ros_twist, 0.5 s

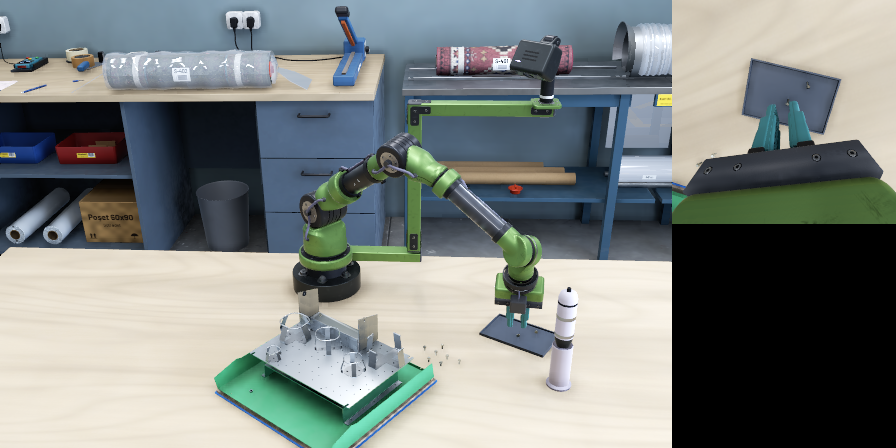R 215 441 55, -35 6 -93, 14 99 0, 17. Camera 1553 246 907, -90 -13 -42, -12 99 -4

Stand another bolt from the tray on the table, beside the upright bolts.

twist: {linear: {x: -0.008, y: 0.011, z: 0.008}, angular: {x: 0.34, y: 1.02, z: -0.60}}
gripper: {position: 0.020}
